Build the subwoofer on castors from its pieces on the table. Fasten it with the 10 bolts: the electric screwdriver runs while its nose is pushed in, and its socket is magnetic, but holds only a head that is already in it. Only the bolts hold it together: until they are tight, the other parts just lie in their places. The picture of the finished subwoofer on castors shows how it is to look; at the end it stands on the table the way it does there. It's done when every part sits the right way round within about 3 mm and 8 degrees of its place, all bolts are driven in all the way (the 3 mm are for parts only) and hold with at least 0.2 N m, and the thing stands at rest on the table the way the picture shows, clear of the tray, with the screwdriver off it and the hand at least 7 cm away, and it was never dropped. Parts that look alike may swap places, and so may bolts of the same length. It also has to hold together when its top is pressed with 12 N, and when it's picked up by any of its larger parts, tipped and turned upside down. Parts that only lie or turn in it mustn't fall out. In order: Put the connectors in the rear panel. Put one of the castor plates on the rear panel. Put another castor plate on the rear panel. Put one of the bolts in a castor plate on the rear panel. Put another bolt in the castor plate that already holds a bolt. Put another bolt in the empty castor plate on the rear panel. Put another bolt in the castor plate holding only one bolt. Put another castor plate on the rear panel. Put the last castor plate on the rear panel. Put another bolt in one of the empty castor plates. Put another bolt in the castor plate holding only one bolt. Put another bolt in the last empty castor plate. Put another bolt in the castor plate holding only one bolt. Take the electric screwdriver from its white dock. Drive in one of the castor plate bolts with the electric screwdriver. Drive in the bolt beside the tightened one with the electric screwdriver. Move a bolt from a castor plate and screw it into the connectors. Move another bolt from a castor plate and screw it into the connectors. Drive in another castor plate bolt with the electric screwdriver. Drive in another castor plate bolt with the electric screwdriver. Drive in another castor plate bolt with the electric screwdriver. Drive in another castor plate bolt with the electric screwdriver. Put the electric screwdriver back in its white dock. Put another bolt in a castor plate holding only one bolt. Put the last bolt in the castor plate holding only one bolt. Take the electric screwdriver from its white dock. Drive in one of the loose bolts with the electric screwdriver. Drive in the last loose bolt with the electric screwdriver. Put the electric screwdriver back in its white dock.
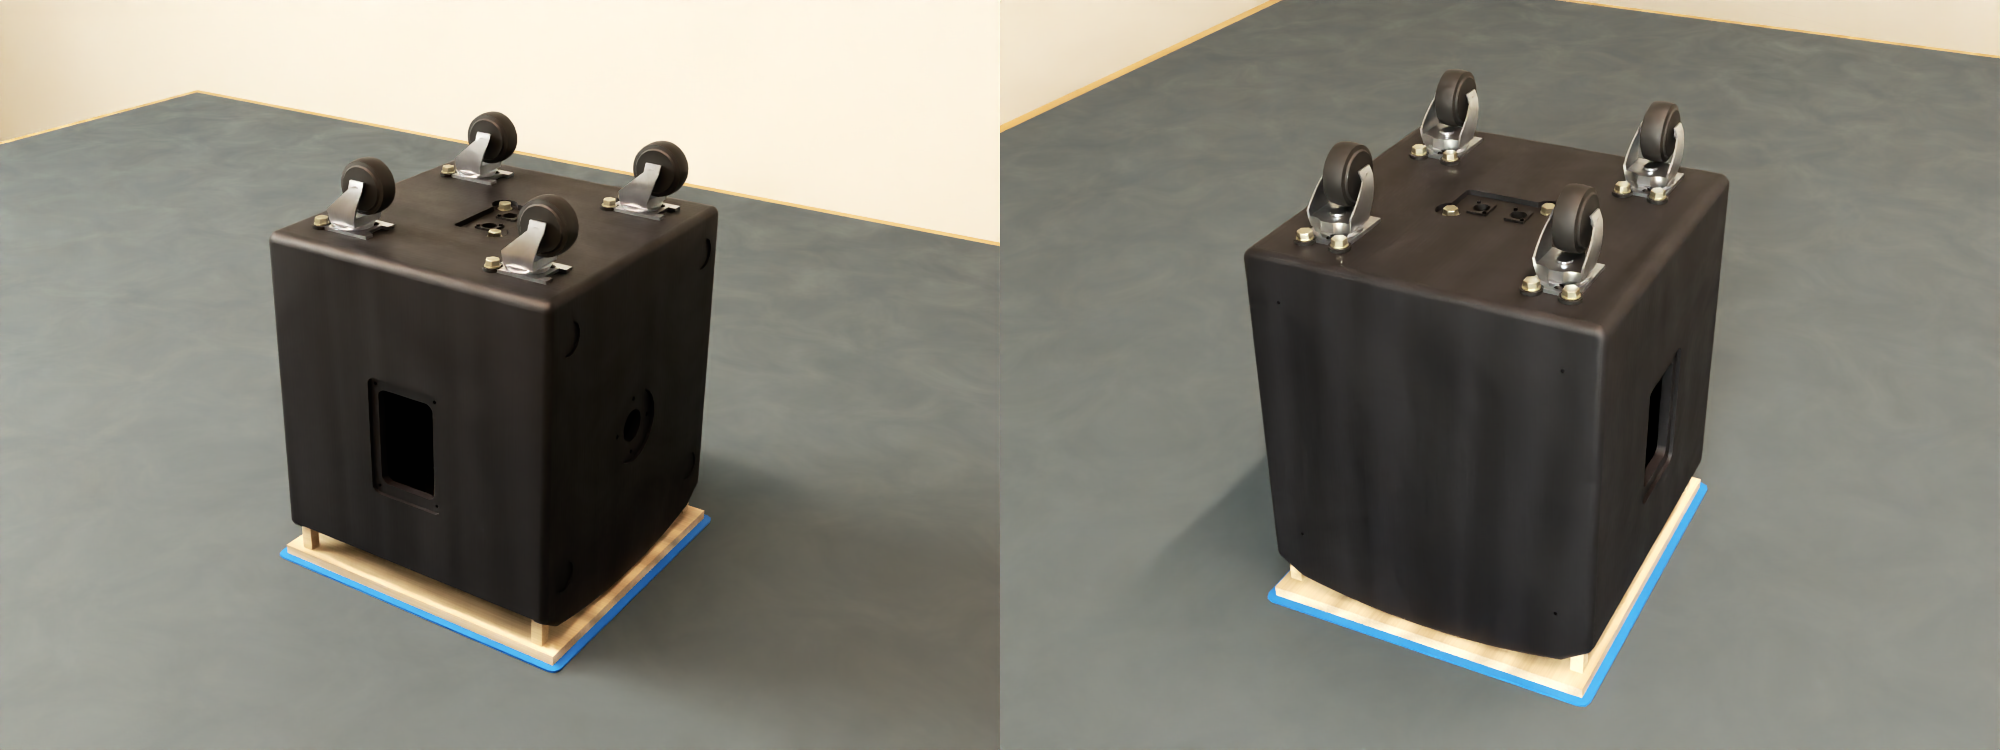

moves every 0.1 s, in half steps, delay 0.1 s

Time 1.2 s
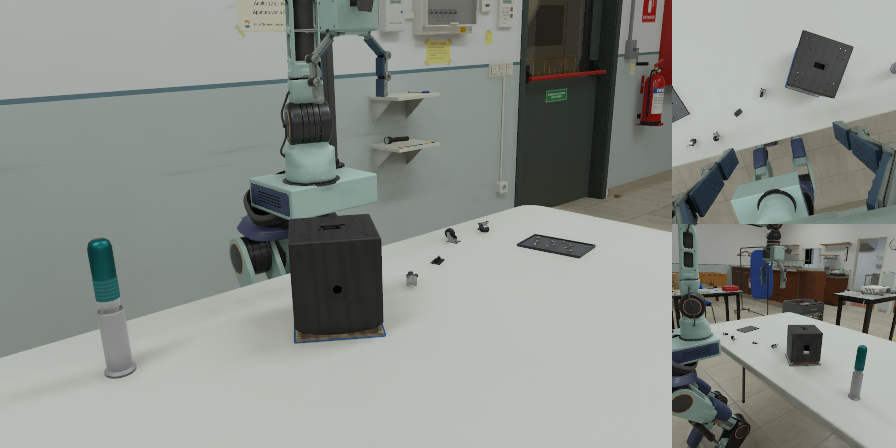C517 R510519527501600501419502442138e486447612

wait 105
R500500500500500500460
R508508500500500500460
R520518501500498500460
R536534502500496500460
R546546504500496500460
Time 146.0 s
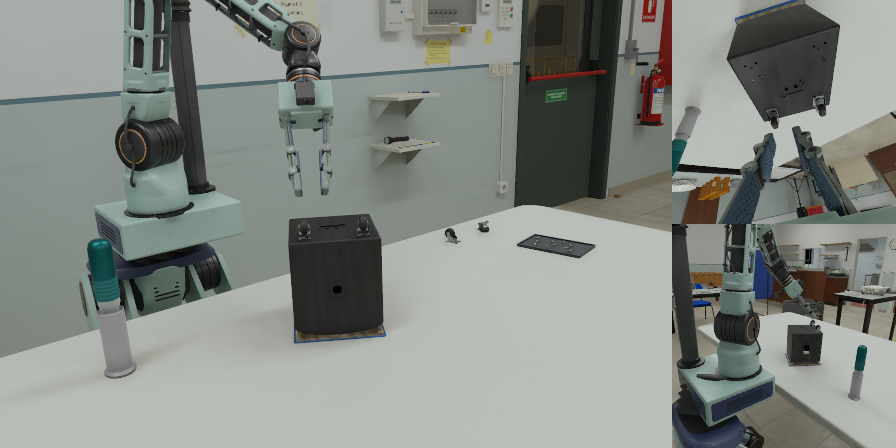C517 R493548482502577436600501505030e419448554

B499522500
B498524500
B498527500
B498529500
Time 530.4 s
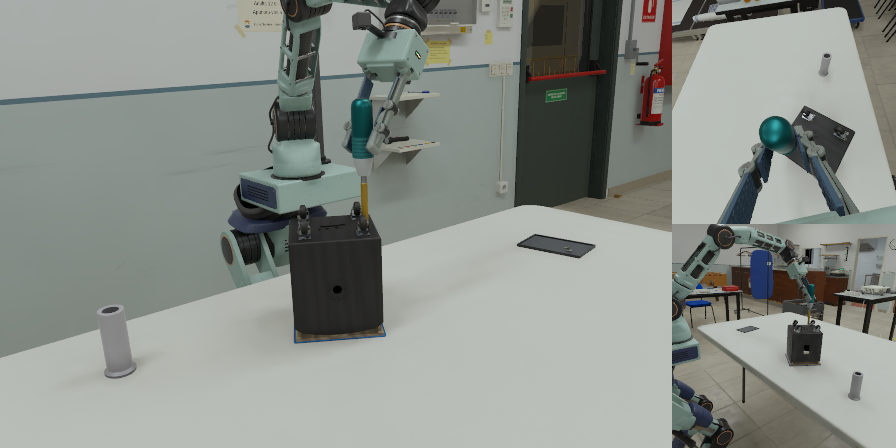C517 R512531479465582455422501563035e489466583

R506498504
hold
R504498498
hold
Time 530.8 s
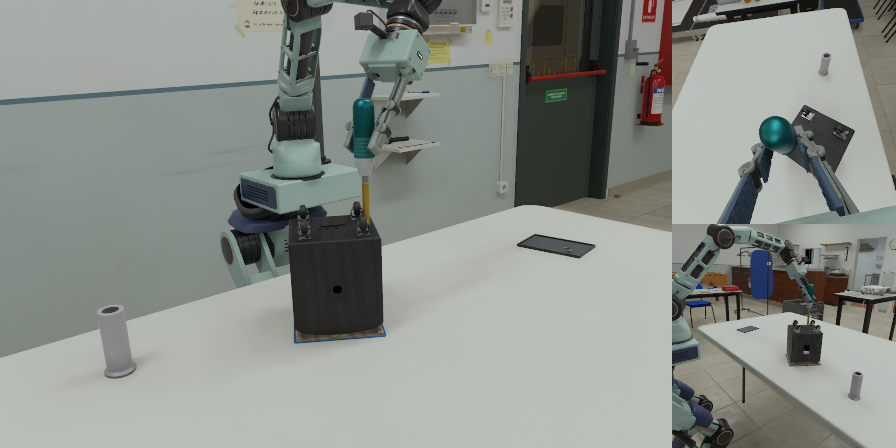C517 R513531480465582455422501563035e489466583

R500500498
R498500500
R498500502
hold
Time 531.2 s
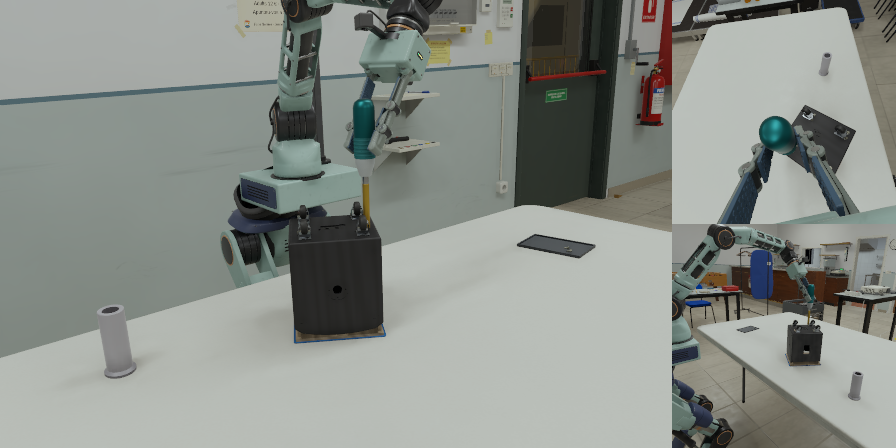C517 R513531479465582455422501563035e489466583

hold
hold
R502500502
hold
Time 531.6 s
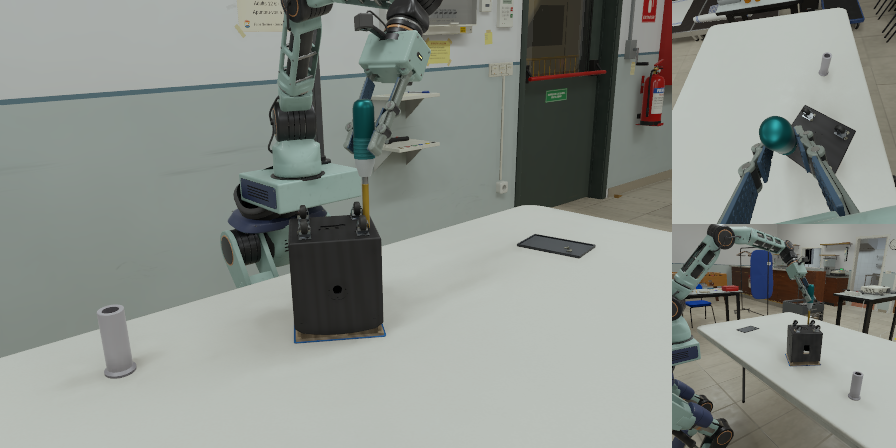C517 R513531479464582455422501563035e489466583

hold
hold
hold
hold
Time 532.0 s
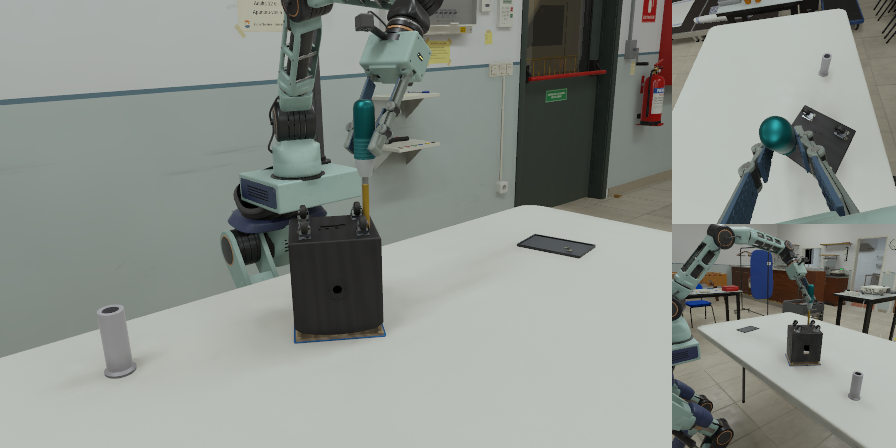C517 R513531479464582455422501563035e490466583

hold
hold
hold
hold
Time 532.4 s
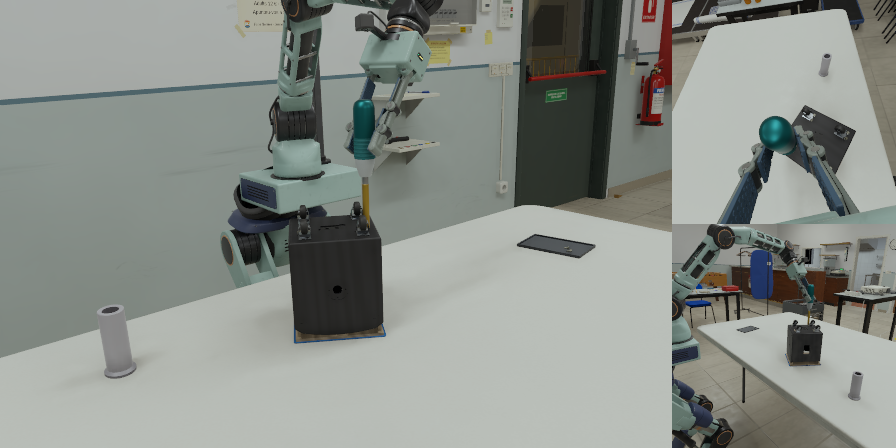C517 R513531479464582455422501563035e490466583

R500500500
R500502500
R500504500
R500508500
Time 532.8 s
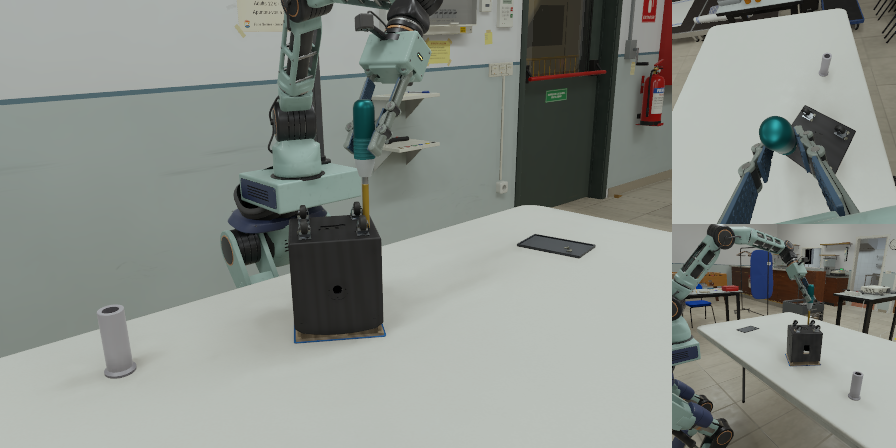C517 R513531479464582455422501563035e490466583

R500510500
R500510500
R500510500
R500510500
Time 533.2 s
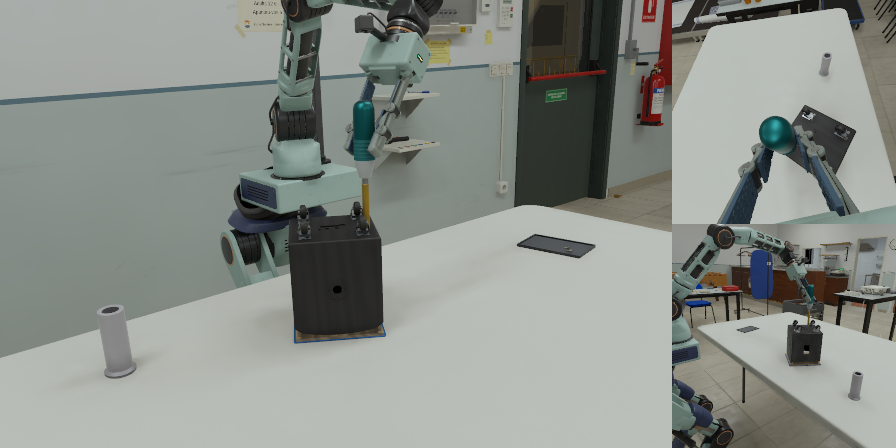C517 R513532479464582454422501563035e489466583

hold
R500510500
hold
hold
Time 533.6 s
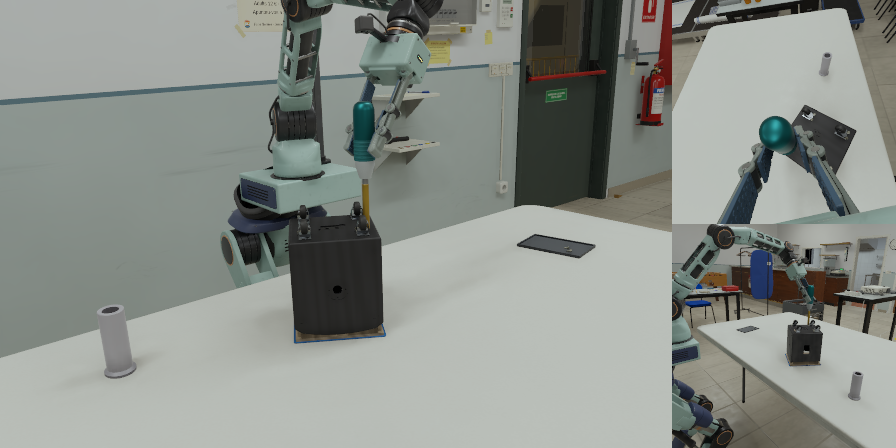C517 R513532480464581454422501563035e489466583

R500510498
hold
hold
hold
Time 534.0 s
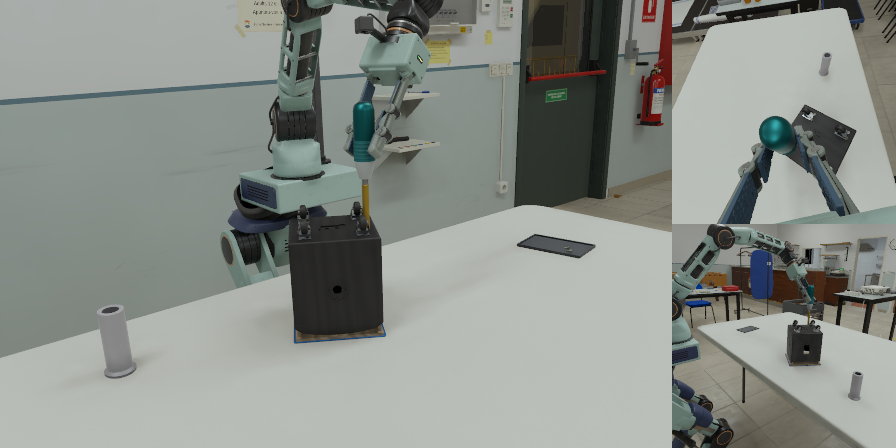C517 R513532479464582455422501563035e490466583

hold
hold
R500510500
hold
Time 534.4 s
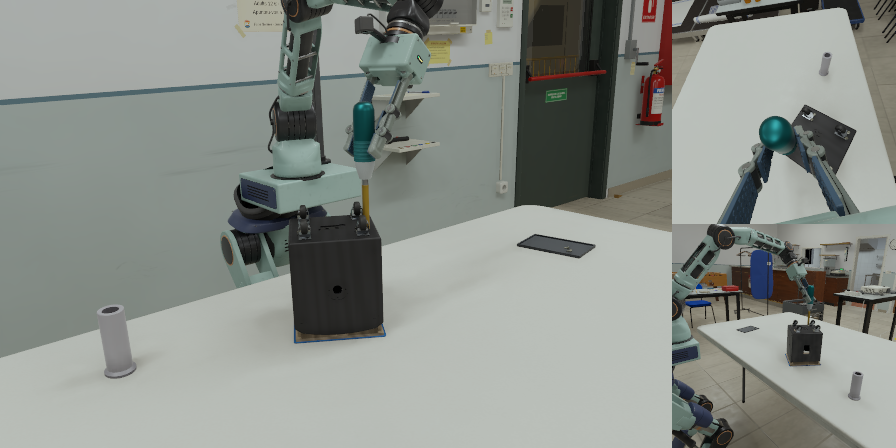C517 R513532479464582455422501563035e489466583

hold
hold
R500510498
hold
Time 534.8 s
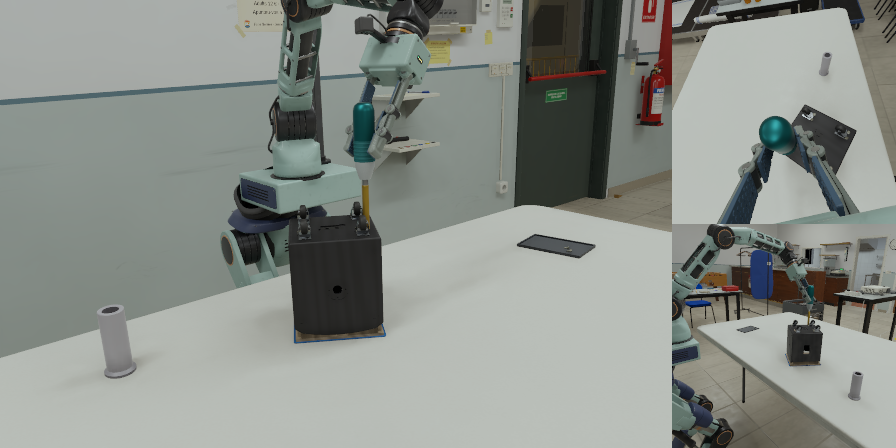C517 R513532479464582455422501563035e489466583

hold
R500510500
hold
R502510500
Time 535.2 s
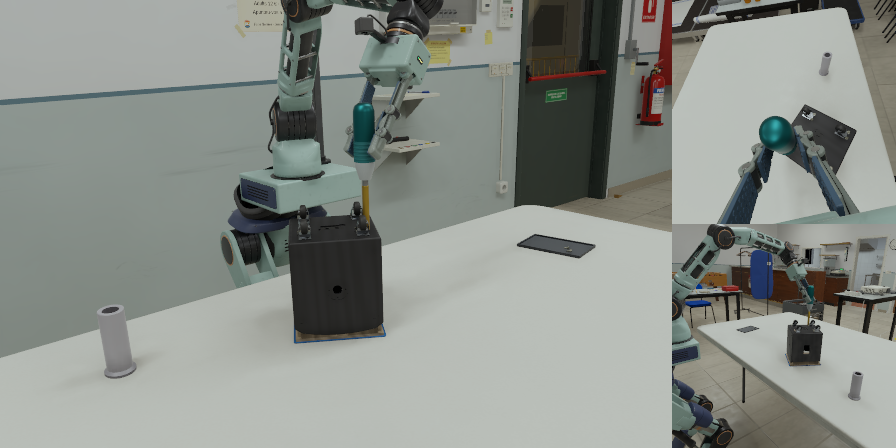C517 R513533479464582454422501563035e489466583

hold
hold
R500510500
hold
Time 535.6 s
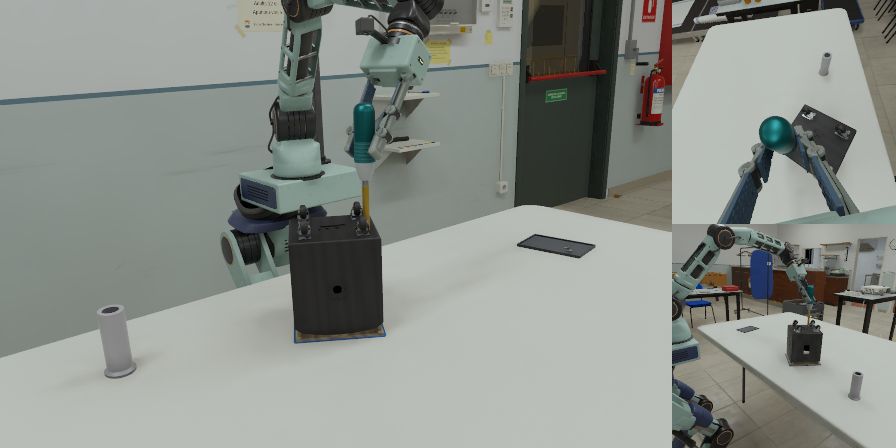C517 R513533479464581455422501563035e490466583

hold
hold
hold
hold
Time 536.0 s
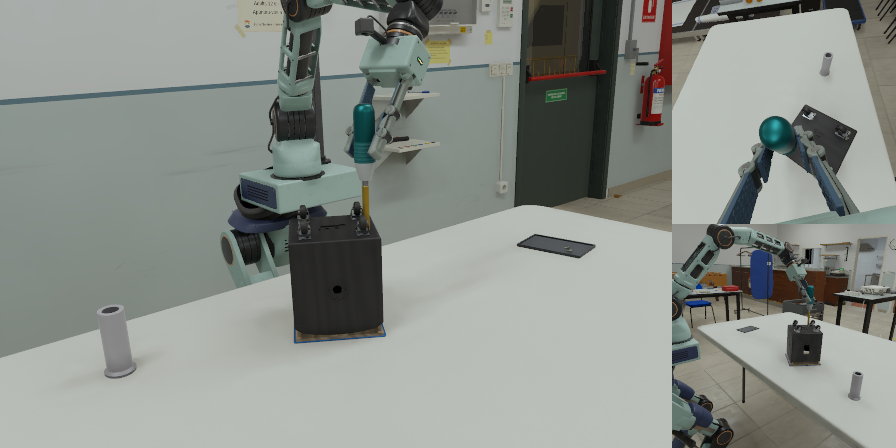C517 R513533479465581454422501562035e489466583

hold
hold
hold
hold
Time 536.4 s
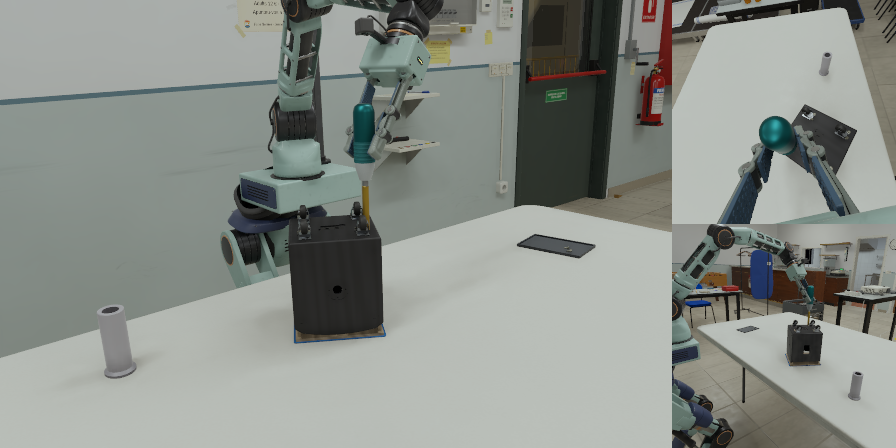C517 R513533479464582454422501563035e490466583

hold
hold
hold
hold
hold
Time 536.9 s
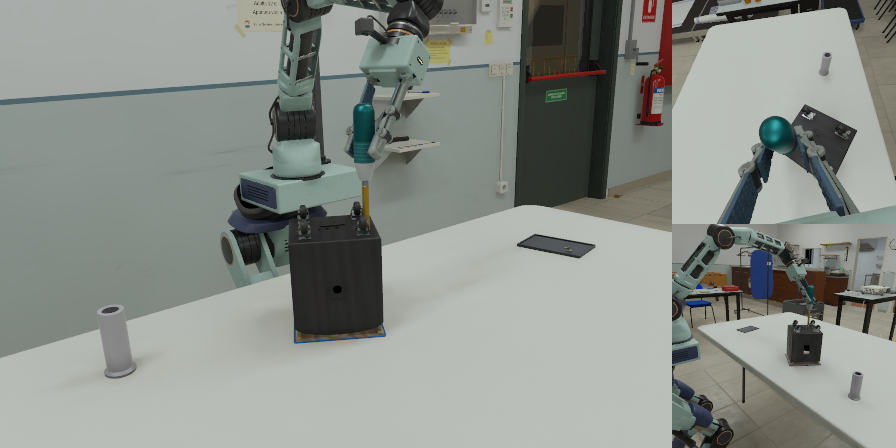C517 R513533479464582454422501563035e490466583

hold
hold
hold
hold
hold
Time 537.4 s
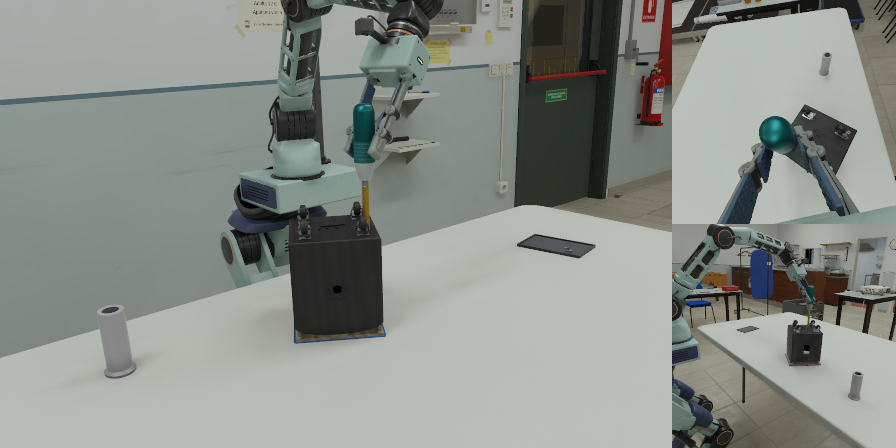C517 R513533479464582454422501563035e490466583

hold
hold
hold
hold
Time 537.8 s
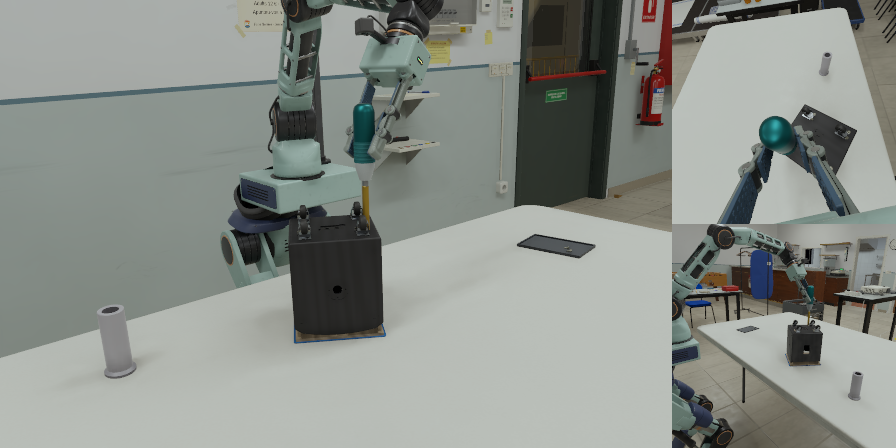C517 R513533479464582454422501563035e490466583

hold
hold
hold
hold
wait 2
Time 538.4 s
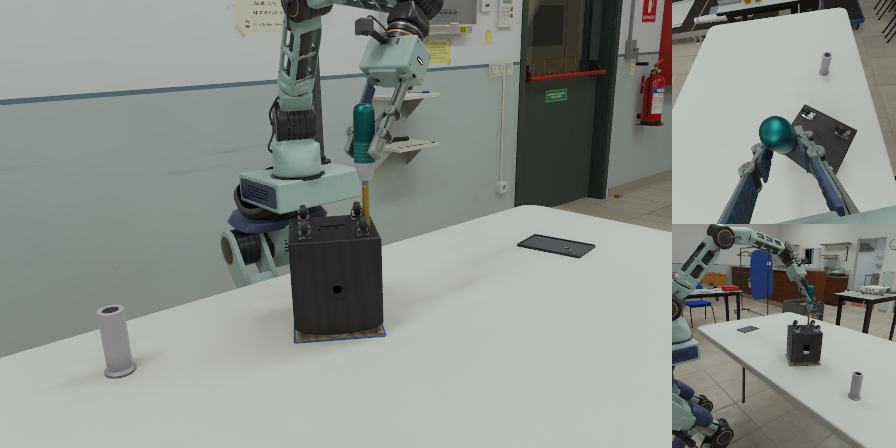C517 R513533479464582454422501563035e490466583

hold
hold
hold
hold
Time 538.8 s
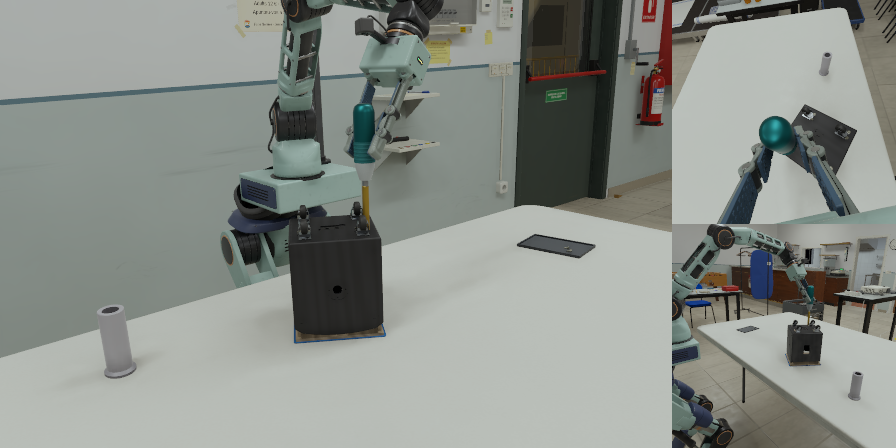C517 R513533479464582454422501563035e490466583

hold
hold
hold
hold
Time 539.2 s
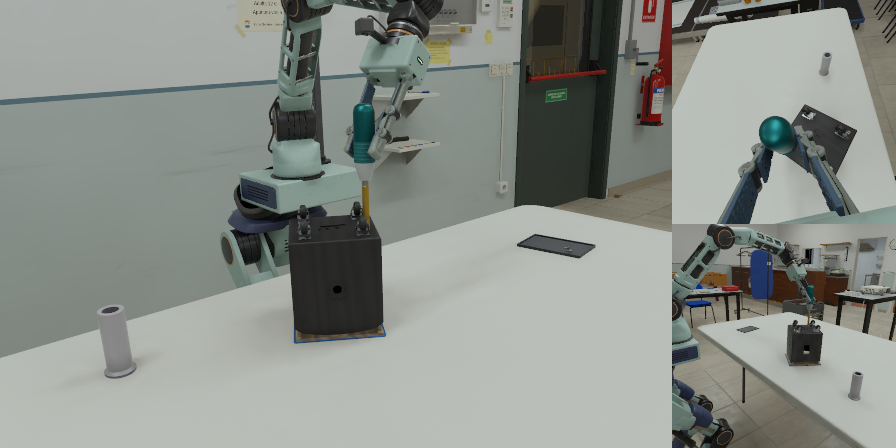C517 R513533479464582454422501563035e490466583

hold
hold
hold
R500504500
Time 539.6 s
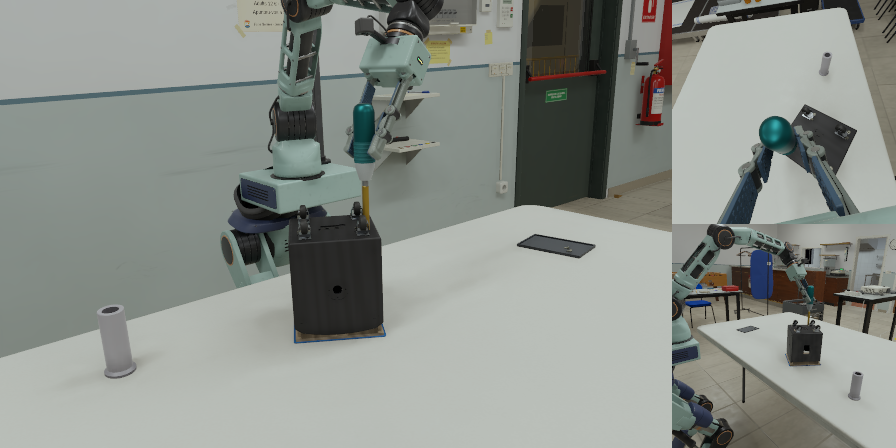C517 R513533479464582454422501563035e490466583

R500490500
R496480500
R488472499
R480470501
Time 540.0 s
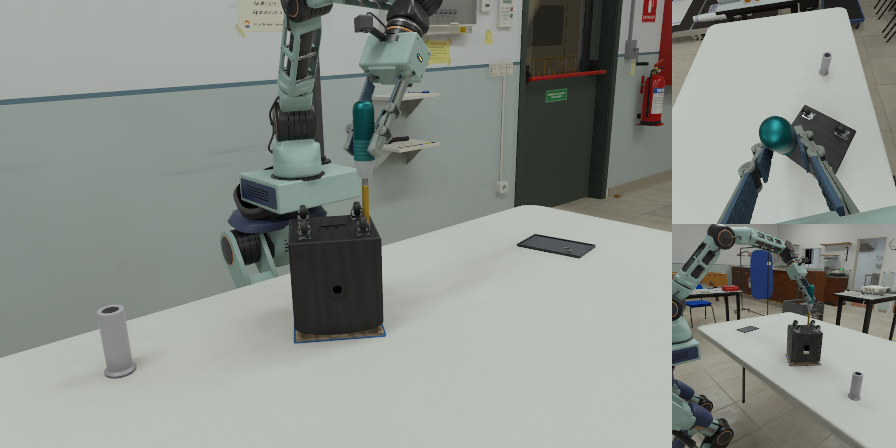C517 R512529479465582455422501563035e489466583

R480492501
R486504501
R494502500
hold
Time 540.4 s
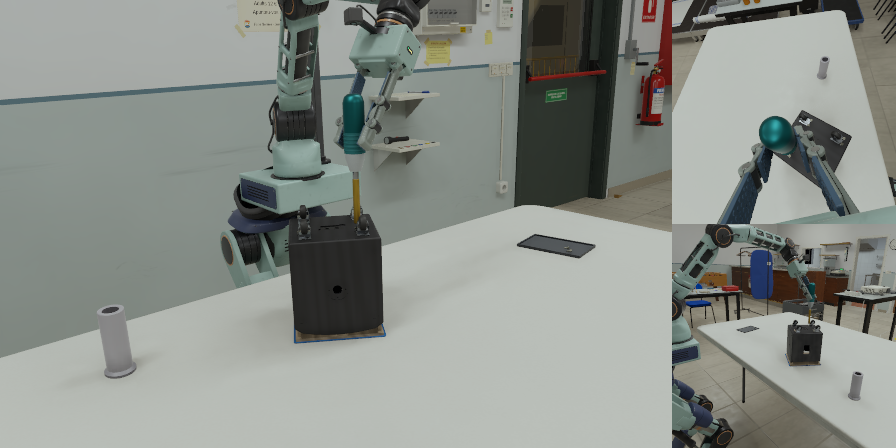C517 R509529479465582455422501563035e487465584

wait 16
R500500502
R500502504
R500504504
R500504502
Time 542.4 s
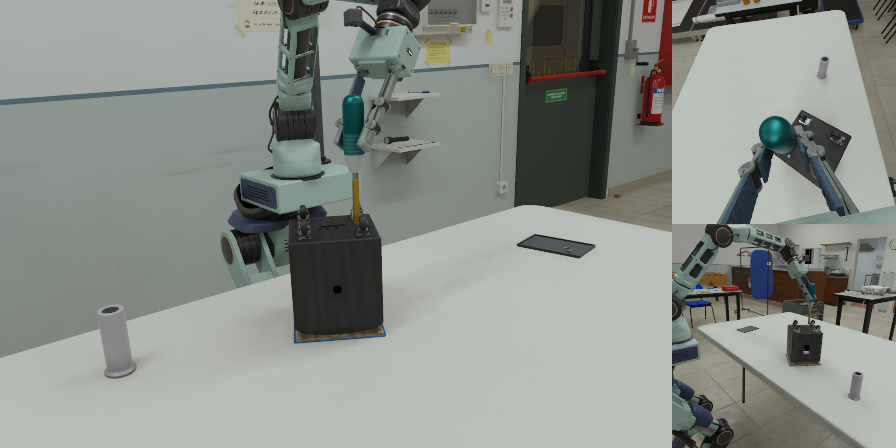C517 R509529479465582455422501563035e487465584

R500502500
R500502500
hold
R498500500
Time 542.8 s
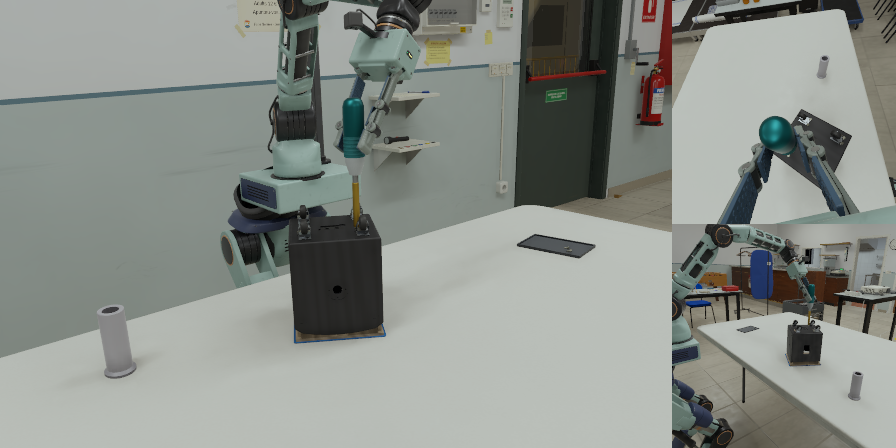C517 R509530480465582455422501563035e487465584

R496500498
R498500496
R500500496
R502500498
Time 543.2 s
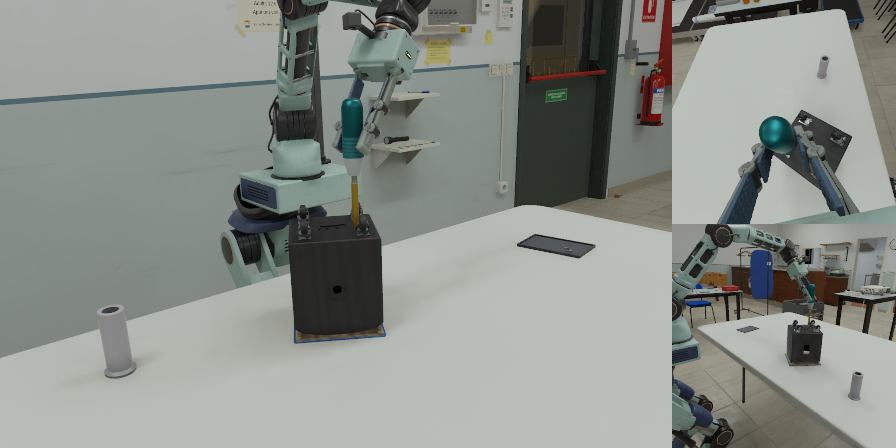C517 R508531479465582455422501563035e487465584

R504500498
R506498500
hold
R504496500
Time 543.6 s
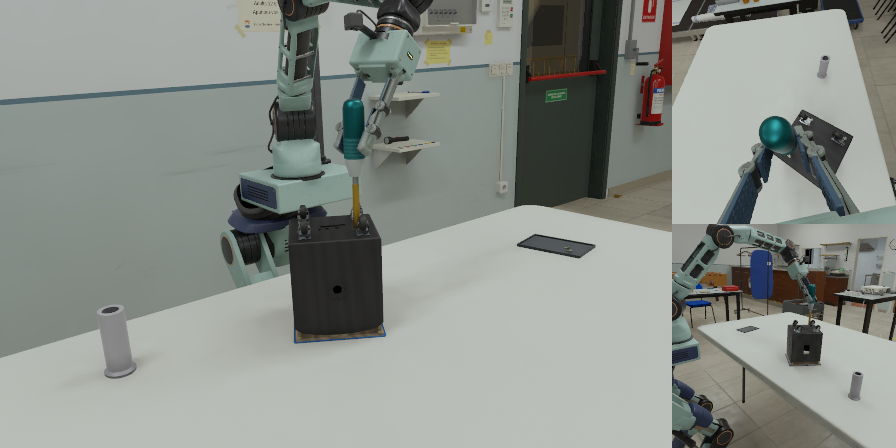C517 R509531479465582456422501563035e488466583

R504496502
R502498504
R500498504
R498498502
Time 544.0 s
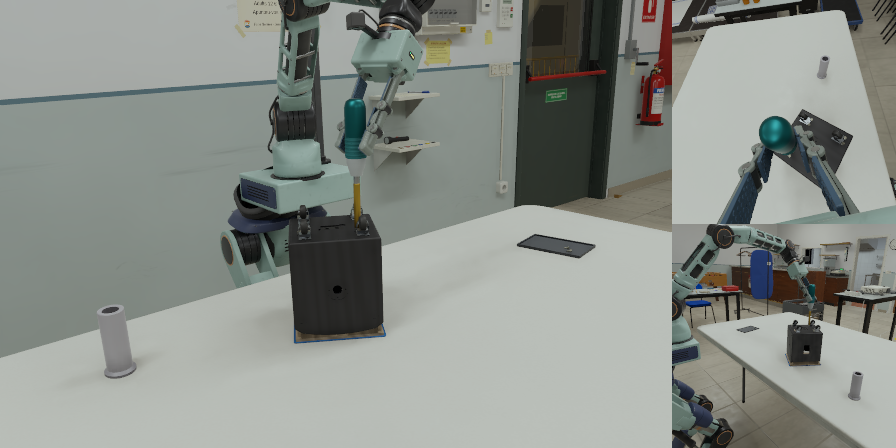C517 R509531479464582455422501563035e488465584

R496500500
hold
R498500498
R500500496
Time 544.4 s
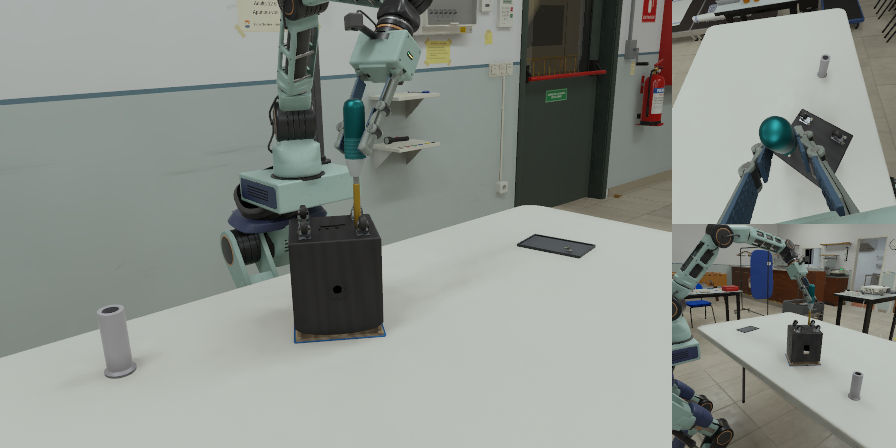C517 R509531479465582455422501563035e487465584

hold
R502498500
R502498502
hold
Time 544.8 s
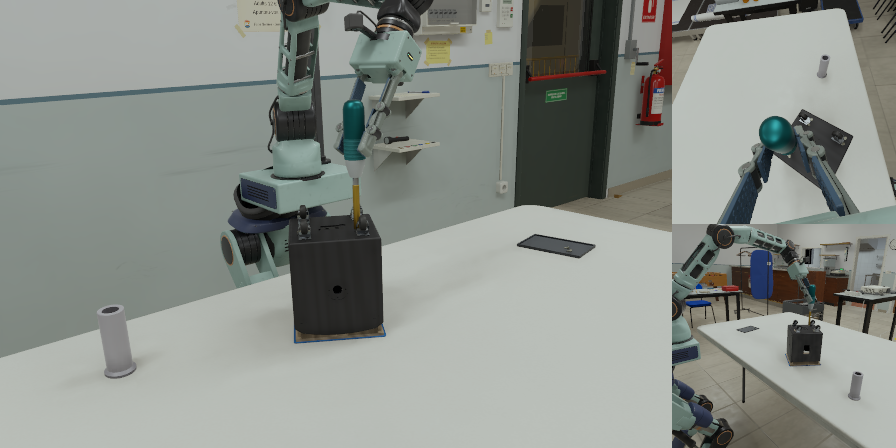C517 R509531479464582456422500563035e488466583

R500500500
hold
R500500500
hold
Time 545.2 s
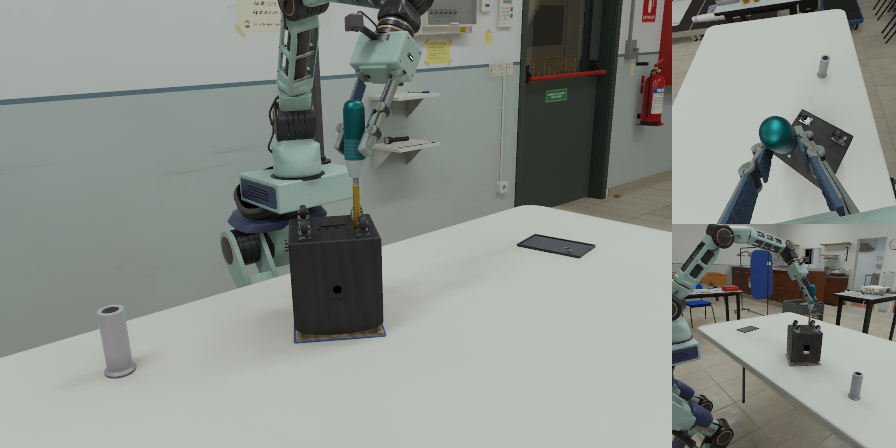C517 R509531479464582455422501563035e487466583

hold
hold
hold
hold
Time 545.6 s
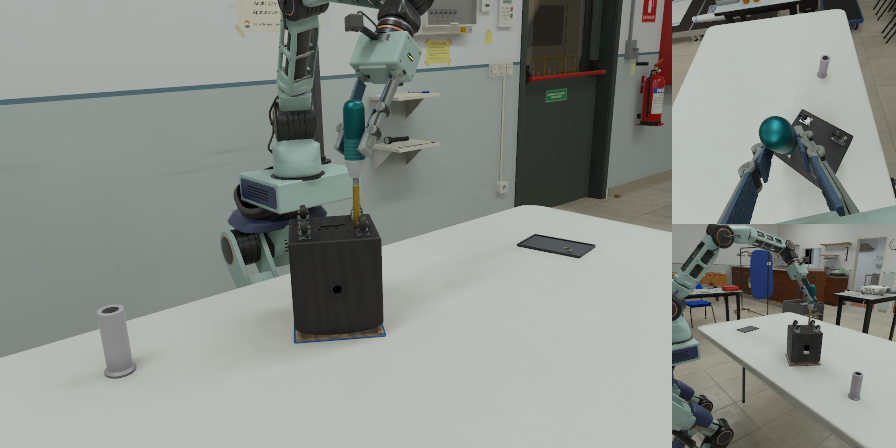C517 R509531479464582455422501563035e487466583

hold
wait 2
R500502500
R500504502
R500506500
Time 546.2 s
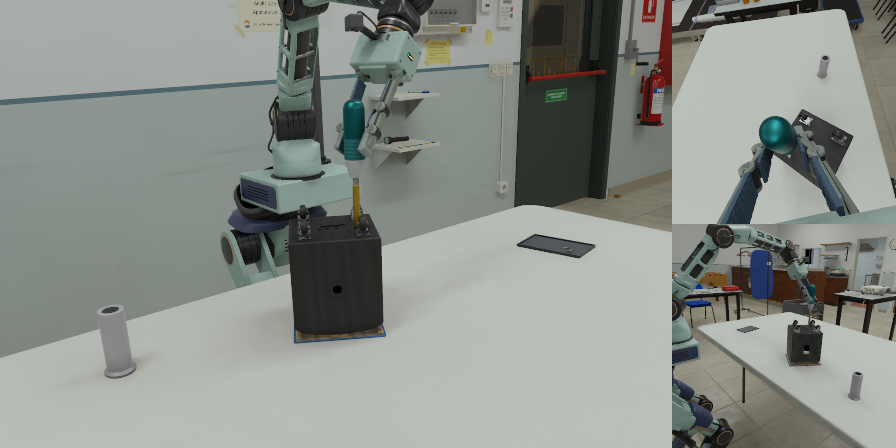C517 R509531479464582455422501563035e487465584

R500508500
R500512498
R500512500
hold
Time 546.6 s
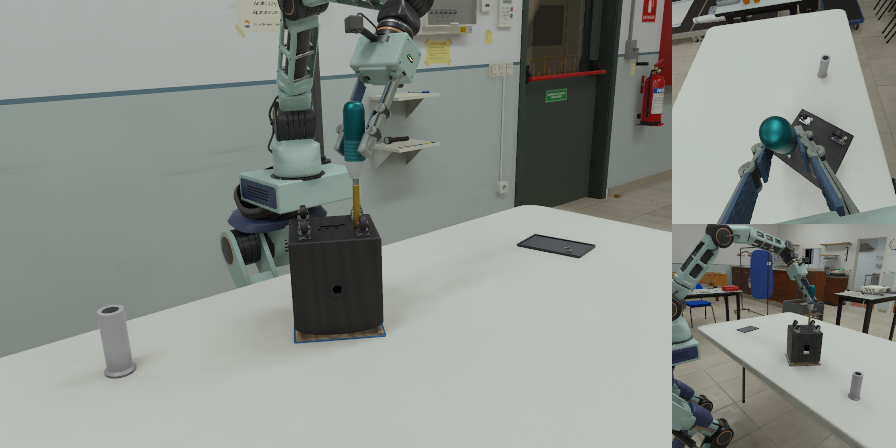C517 R509532479464582455422501563035e487465583

hold
R500510498
hold
hold
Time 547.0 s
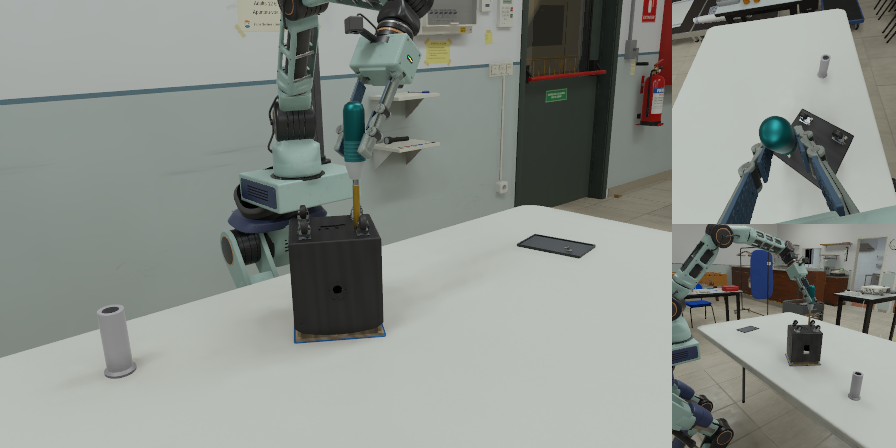C517 R509532479465582455422501563035e487465583

hold
R500510500
hold
hold
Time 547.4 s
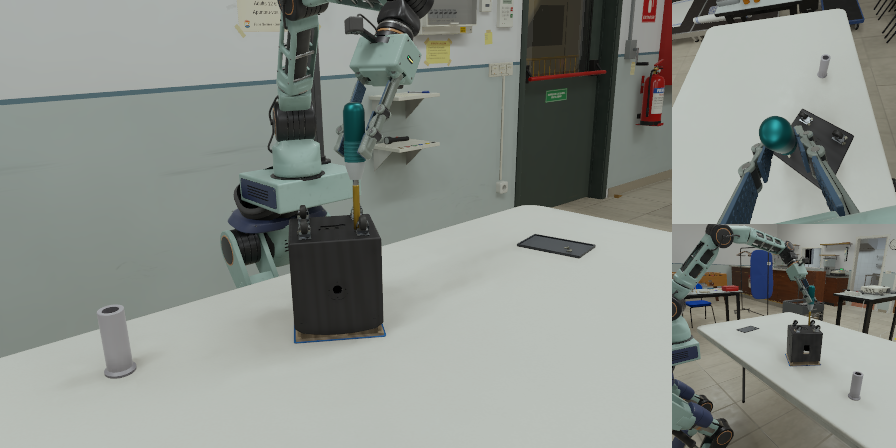C517 R509532479464582454422501563035e487465583

hold
hold
R500510500
hold
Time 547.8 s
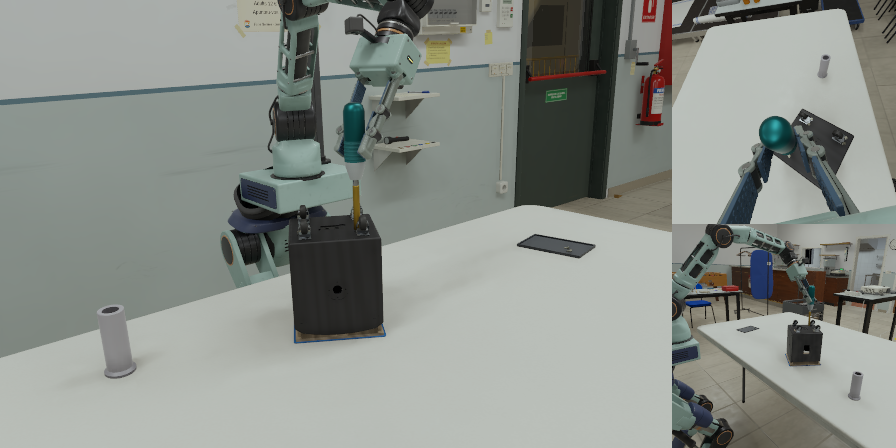C517 R509532479464582454422501563035e487465584

R502510500
hold
hold
R500510498
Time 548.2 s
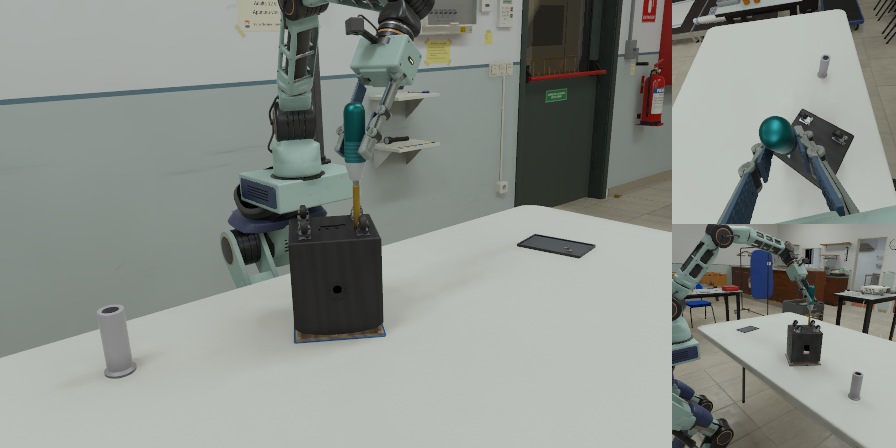C517 R509532479464581454422501563035e487465584

hold
R500510498500500498500
hold
R502510500
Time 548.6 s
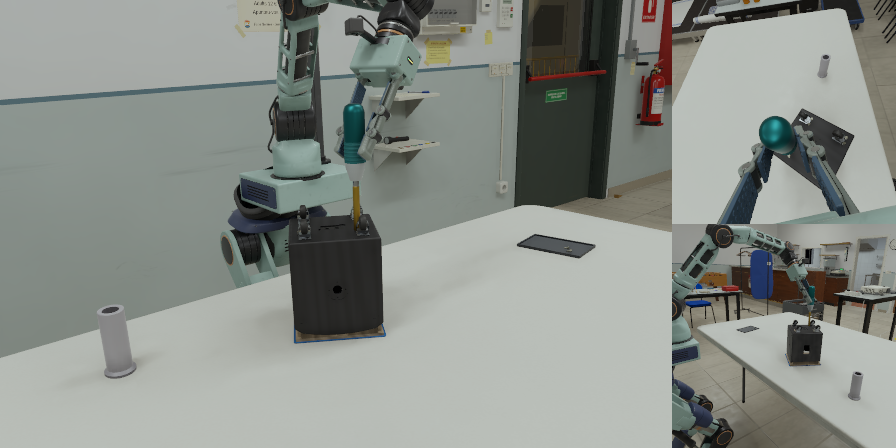C517 R509533479465582454422501563035e487465583

hold
hold
hold
hold
